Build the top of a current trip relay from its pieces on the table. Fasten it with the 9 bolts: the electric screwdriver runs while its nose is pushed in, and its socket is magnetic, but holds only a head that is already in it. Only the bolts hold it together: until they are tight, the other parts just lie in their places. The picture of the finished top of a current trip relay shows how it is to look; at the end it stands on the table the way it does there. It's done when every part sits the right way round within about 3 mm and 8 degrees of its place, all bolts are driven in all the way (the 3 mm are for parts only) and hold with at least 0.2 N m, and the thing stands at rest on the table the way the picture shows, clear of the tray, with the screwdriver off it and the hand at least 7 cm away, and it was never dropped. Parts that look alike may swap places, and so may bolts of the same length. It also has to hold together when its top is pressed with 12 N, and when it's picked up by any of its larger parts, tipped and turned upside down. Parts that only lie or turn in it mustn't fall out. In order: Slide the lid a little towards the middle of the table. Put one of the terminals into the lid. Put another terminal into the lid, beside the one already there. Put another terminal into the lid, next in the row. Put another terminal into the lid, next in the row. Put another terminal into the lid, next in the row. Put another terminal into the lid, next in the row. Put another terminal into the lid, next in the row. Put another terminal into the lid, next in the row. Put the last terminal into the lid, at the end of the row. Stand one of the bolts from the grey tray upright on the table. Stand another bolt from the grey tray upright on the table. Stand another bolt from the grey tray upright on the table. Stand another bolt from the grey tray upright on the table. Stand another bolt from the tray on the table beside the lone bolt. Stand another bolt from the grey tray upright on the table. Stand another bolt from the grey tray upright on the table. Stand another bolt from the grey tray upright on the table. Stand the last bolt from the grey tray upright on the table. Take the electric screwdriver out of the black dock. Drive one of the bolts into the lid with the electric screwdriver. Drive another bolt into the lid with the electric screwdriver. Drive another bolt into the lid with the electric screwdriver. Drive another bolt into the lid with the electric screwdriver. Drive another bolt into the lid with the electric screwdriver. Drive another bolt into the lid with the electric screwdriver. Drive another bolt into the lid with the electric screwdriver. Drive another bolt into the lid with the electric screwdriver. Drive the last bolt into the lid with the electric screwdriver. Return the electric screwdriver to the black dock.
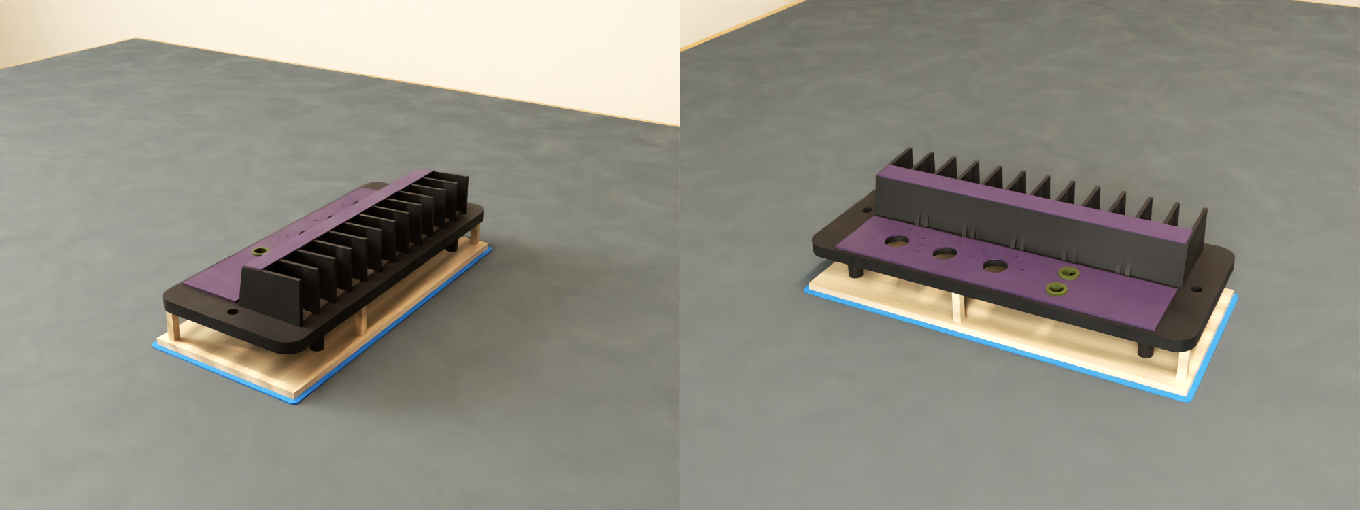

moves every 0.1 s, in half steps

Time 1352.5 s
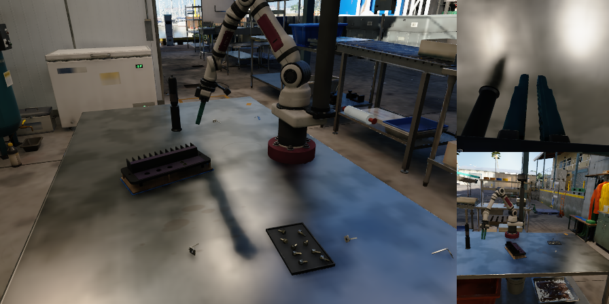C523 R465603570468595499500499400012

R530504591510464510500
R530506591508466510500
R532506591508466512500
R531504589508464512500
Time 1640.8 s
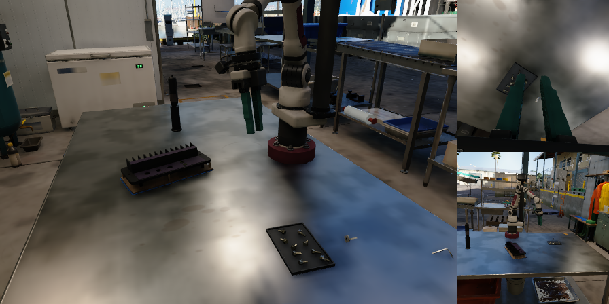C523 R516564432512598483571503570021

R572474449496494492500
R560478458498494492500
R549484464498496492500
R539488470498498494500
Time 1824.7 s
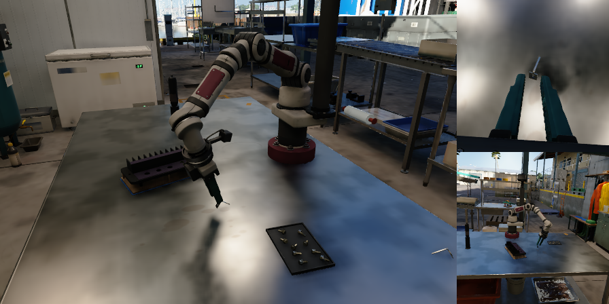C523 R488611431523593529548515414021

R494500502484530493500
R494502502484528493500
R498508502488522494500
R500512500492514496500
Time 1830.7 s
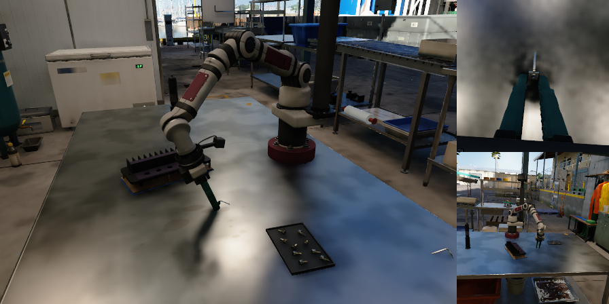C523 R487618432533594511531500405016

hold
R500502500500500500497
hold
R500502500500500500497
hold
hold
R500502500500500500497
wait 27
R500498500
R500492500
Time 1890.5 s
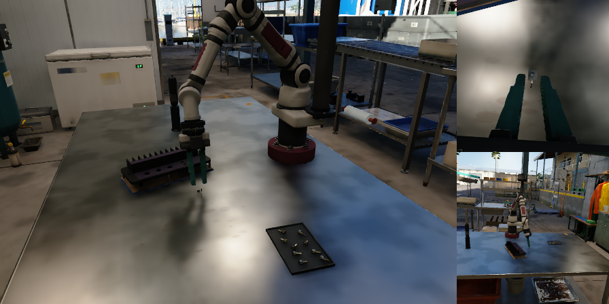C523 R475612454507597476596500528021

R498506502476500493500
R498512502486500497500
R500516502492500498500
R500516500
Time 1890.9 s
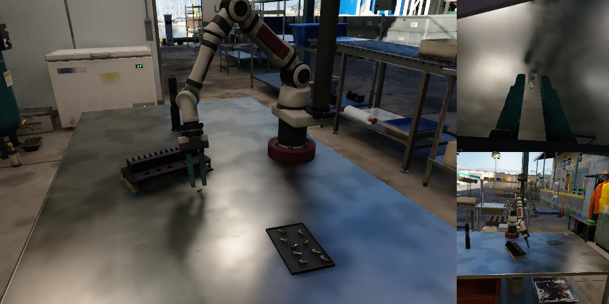C523 R475614454510594466596500528021

R500516500
R500512500
R500508500
hold
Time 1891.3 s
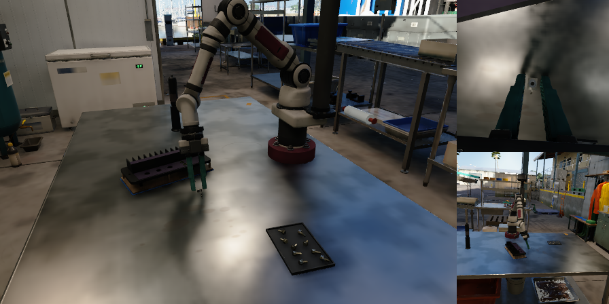C523 R475617454510594466596500528021

R500502500
hold
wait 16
R500502500
R502504498
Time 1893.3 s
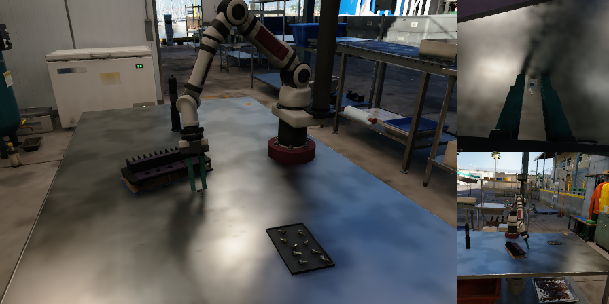C523 R475617454510594466596500528021

R500504498
hold
R500502500
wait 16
R500502500500500500497
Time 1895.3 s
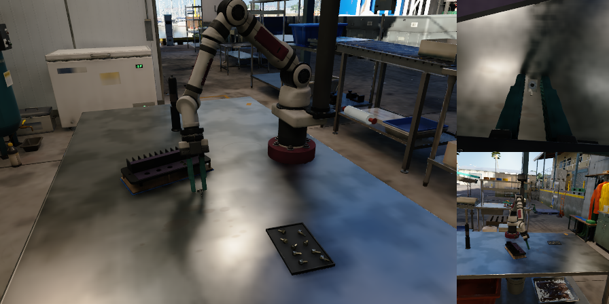C523 R475617454510594466596500528021

hold
R500502500500500500497
R500502498500500500497
hold
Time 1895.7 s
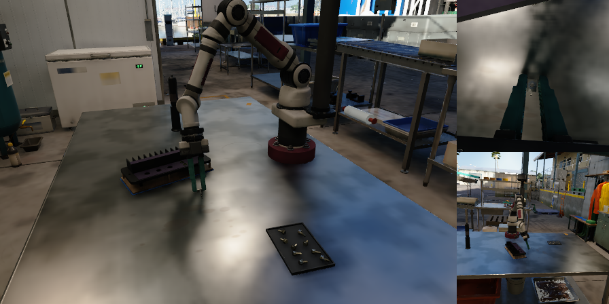C523 R475617454510594466596500528015

R500502498500500500497
hold
R500502498500500500497
hold
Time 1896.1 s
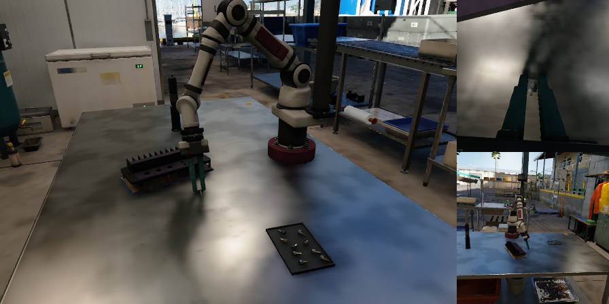C523 R475617454510594466596500528013

hold
R500502498500500500497
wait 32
R500500500
R500496500
R500490500
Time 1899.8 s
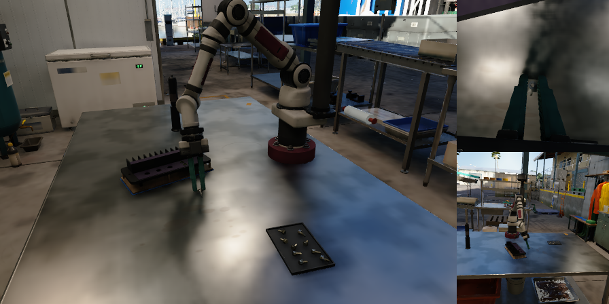C523 R475617454510594466596500528013

R496478500
R488470502498496500500
R474466509498492502500
R459464516500488504500
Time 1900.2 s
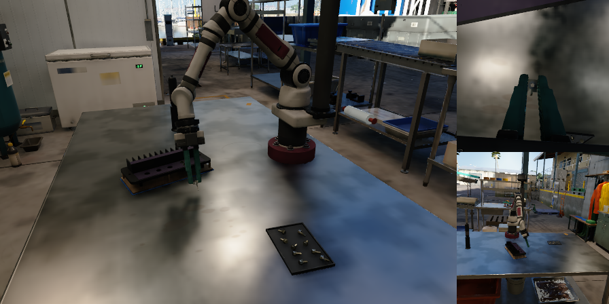C523 R471610455510593466595501531013

R443464526502482506500
R427466535502480506500
R417468539506478508500
R416468541510478510500
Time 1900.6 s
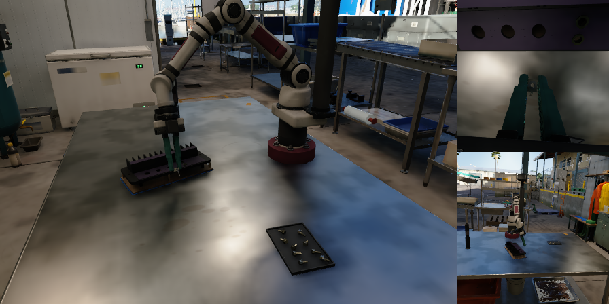C523 R455603463511595471589504546013

R412470545512482510500
R410476550516486511500
R412476549518488511500
R414476549520490511500
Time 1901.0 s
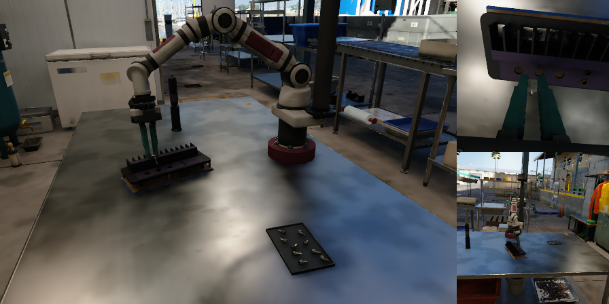C523 R437597473507598483583504556013

R420478549522494511500
R428482547522498511500
R440492542520502511500
R453506534516502509500
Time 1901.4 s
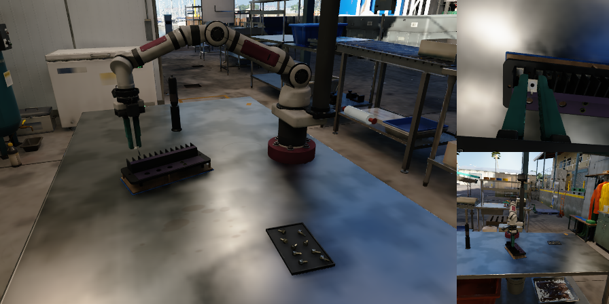C523 R423594483501600498582501557013

R473520519510502506500
R488530504
R498530498502500502500
R500526498
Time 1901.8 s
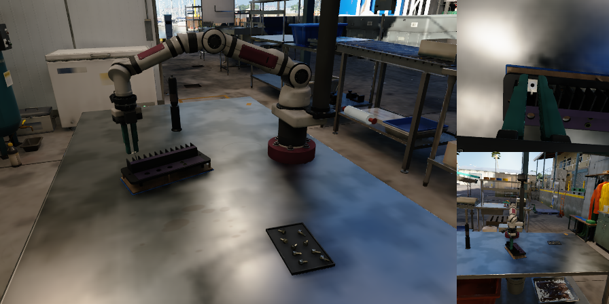C523 R420600484499600502583500556013

R502520498
R502514498
R502510498
R500508498
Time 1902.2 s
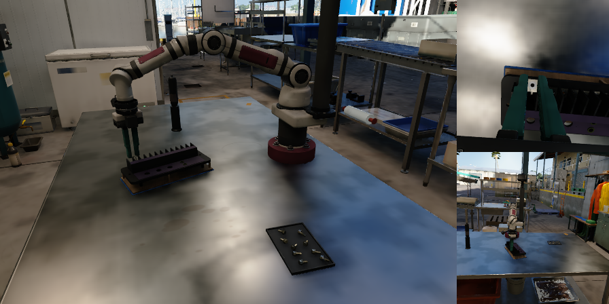C523 R421602484499600502583500556013

R500506498
R500504498
R500504500
hold
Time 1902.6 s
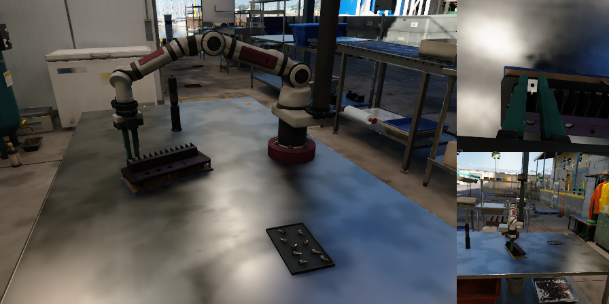C523 R421604484499600502583500556013

R502502500
R502502500
hold
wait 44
R500500498
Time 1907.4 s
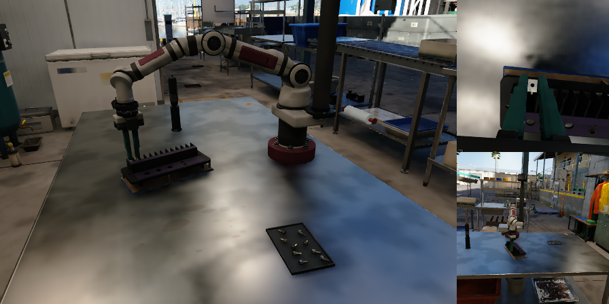C523 R421604484499600502583500556013

R502500496
R504500494500498500500
R504500494
hold
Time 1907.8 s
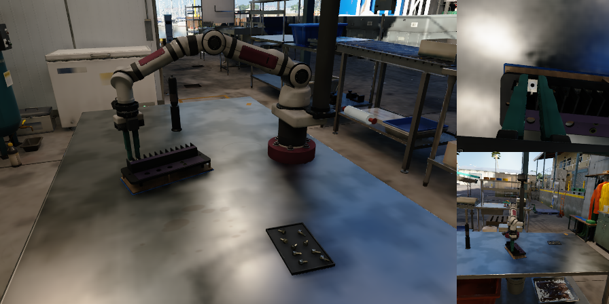C523 R421604483499600502582500557013

hold
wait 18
R500504500
R500508500
hold
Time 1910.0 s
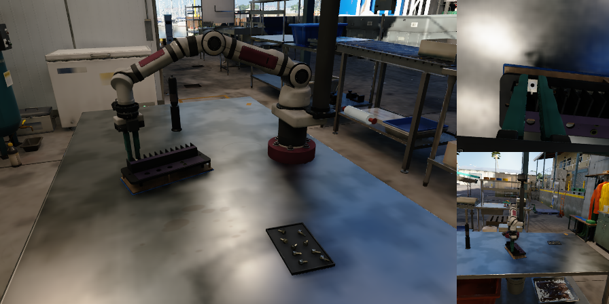C523 R421605483499600502582500557013

hold
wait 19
R502502500
R502504498
R502504498
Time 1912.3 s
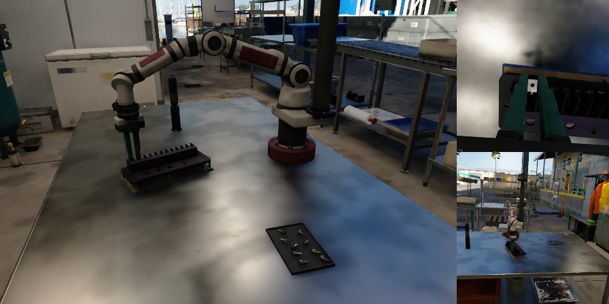C523 R422605483499600502582500557013

R500504498
R500502498
R500504498
hold
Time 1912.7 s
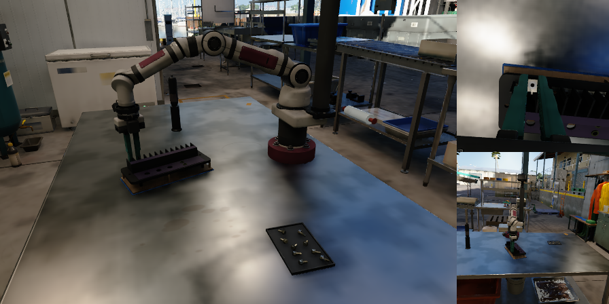C523 R422606482499600502582500557013

R502502498
hold
hold
hold
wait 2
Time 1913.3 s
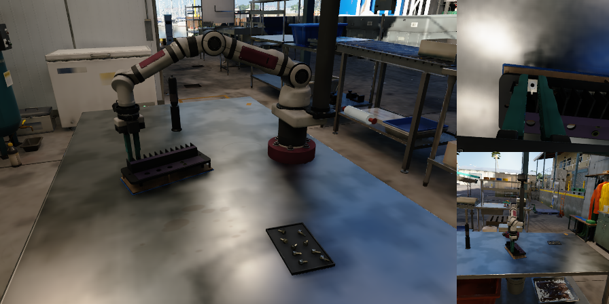C523 R422606482498600502582500557013

hold
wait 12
R502502498500500500506
hold
hold
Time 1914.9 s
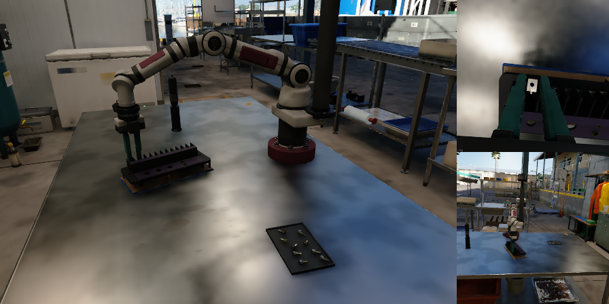C523 R422606482498600502582500557019

hold
R500502502
R498504504498500498500
R496504504498502498500
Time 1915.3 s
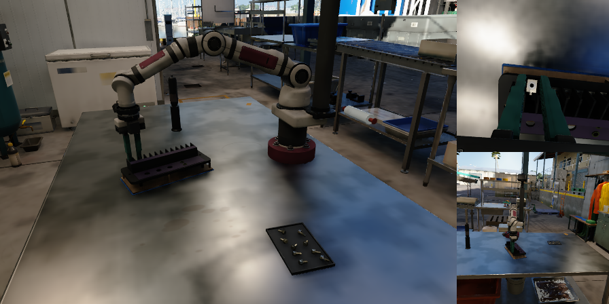C523 R422606482498600502582500557019

R496504506
R496504506
R496504506498502500500
R496506504
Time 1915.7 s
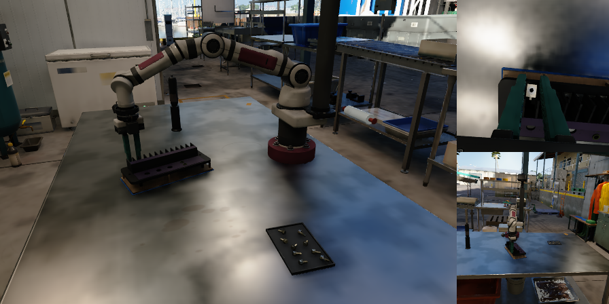C523 R421607484499600500583500556019

R496506504498502498500
R496504504
hold
hold
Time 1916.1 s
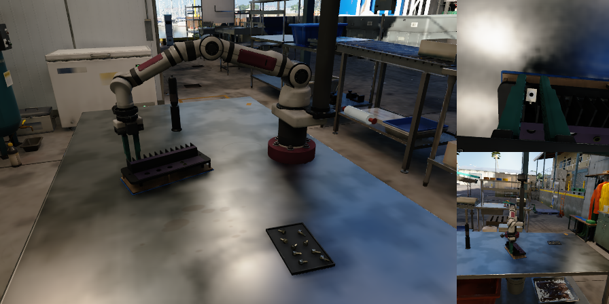C523 R420608484500600500583500555019

R500500500500500500497
hold
R500500500500500500497
hold
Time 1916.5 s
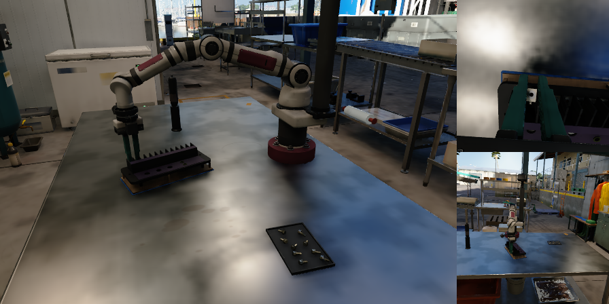C523 R420608485500600499583500555014

R500500500500500500497
hold
R500500500500500500497
hold
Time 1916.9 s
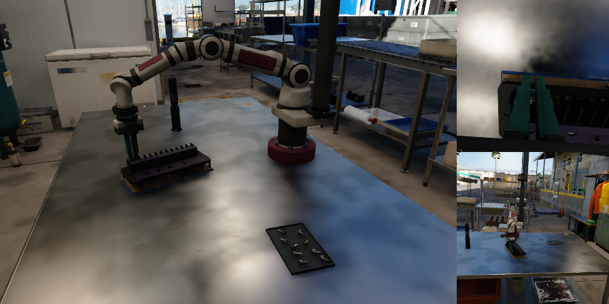C523 R420608485500600499583500555006

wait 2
R502500498
R504502496
hold
R502500498
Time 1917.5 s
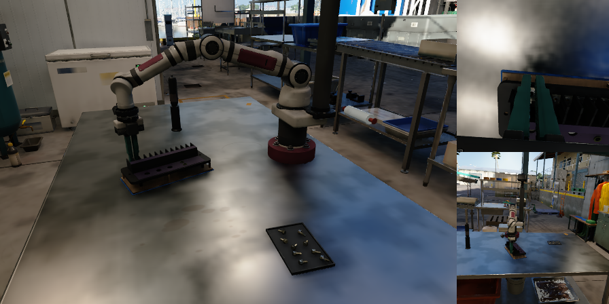C523 R421608484500600500583500555006

R504500496
R504500494
R506502494
R504500496
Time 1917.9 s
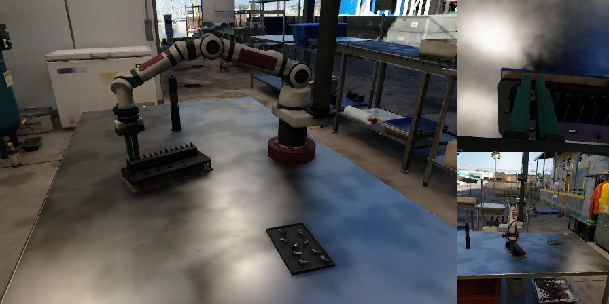C523 R421608483500600500583500555006

hold
R502500496
hold
hold
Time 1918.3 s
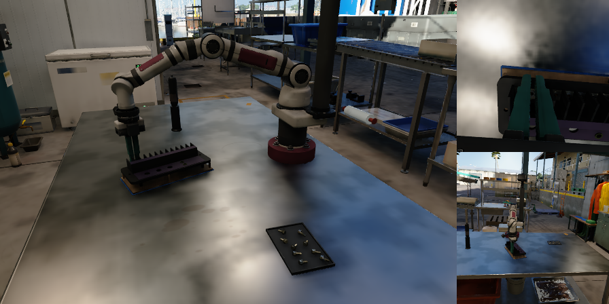C523 R422608483500600499583500555006

hold
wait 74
R500494500
R500488500
R500474502
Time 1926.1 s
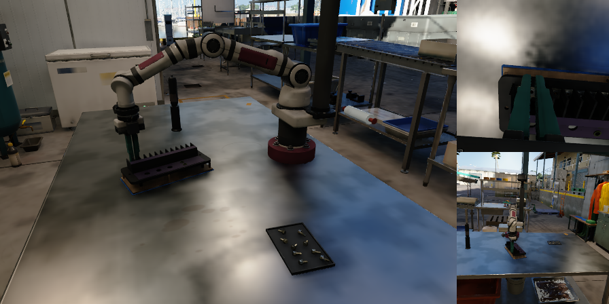C523 R422607483500600500583500555006

R500462502500500500511
R506450498500498500500
R518448489496496498500
R541464472492492496500
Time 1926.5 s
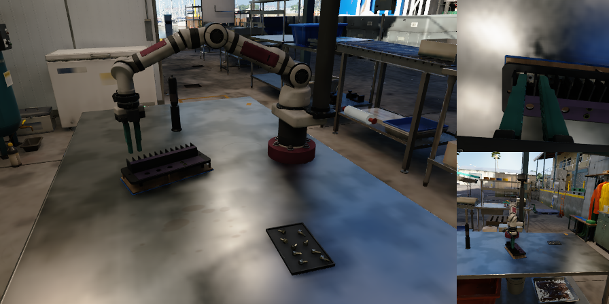C523 R423597482500600498583501556017

R564486455488488494500
R580502445484486493500
R588510441482486491500
R590510442484488489500
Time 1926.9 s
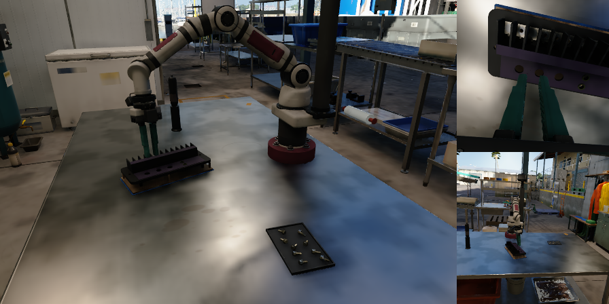C523 R441597470506599487576504564017

R590508442484488489500
R590508439484490489500
R590510437486490489500
R590510437486490489500
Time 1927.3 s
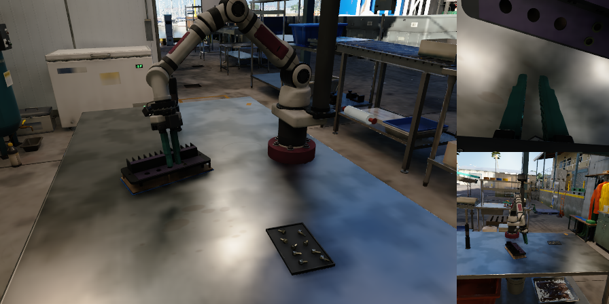C523 R458598459513597478572506569017

R590510437486492489500
R590510437488492490500
R588510439490494490500
R586510439490494488500
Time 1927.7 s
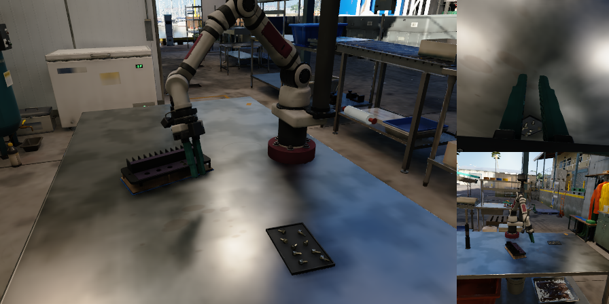C523 R479601444521593470569507572017

R586508439490496488500
R586508439492496488500
R584508439492498488500
R586510439492498490500
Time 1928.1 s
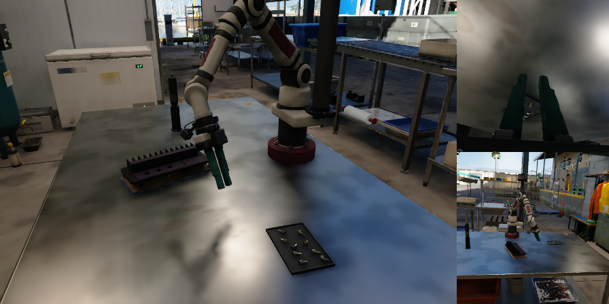C523 R497603431528590466568507573017

R586510441494498490500
R586510439496500490500
R586512439498500490500
R586512439498500492500
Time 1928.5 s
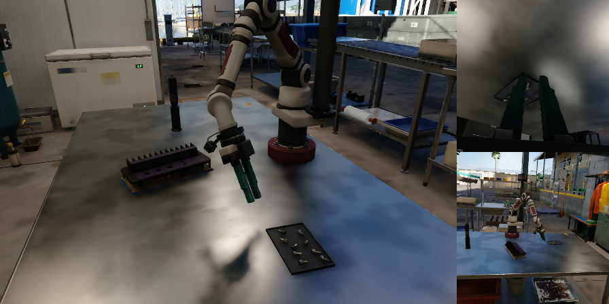C523 R515605418533587465567504574017

R586510441498502492500
R578508445498502492500
R568506451500500494500
R556508460500500494500
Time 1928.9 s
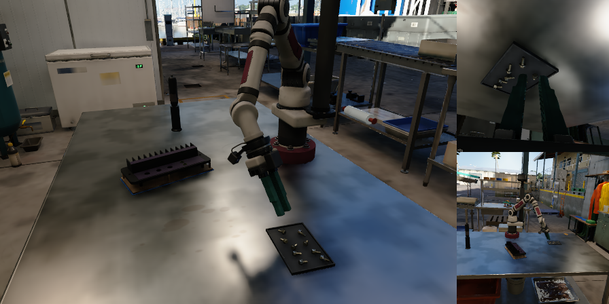C523 R529607408536586465568501573017

R547510466500502496500
R535514475
R525516479500502498500
R516516487
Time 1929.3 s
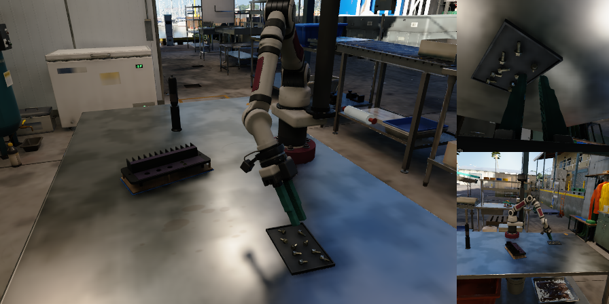C523 R538610402538586465569500573017

R510518494
R504516498
R502512498
R500510498
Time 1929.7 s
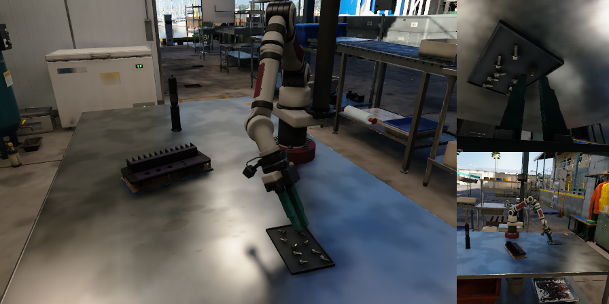C523 R539613401538585465569500572017

hold
R500502500
hold
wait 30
R500504500
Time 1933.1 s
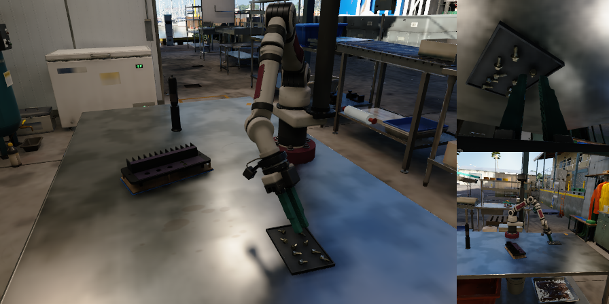C523 R539614401538585464569500572017

R500506500
R500508500
R500510502
R500510502
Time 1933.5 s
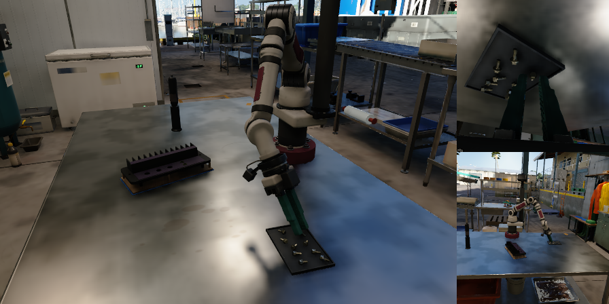C523 R539615401538585464569500572017

R500506500
hold
hold
R500500500
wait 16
R500500500500500500497
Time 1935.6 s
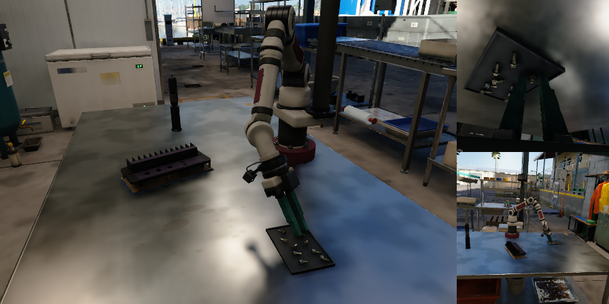C523 R539616401538585464569500572017

hold
R500500500500500500497
R500500500500500500497
hold
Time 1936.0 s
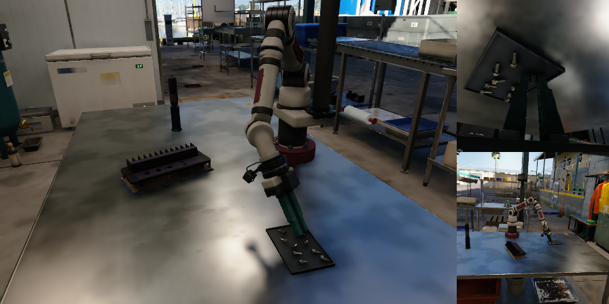C523 R539616401538585464569500572011

R500500500500500500497
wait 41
R500498500
R498492500
R496482502502500500500
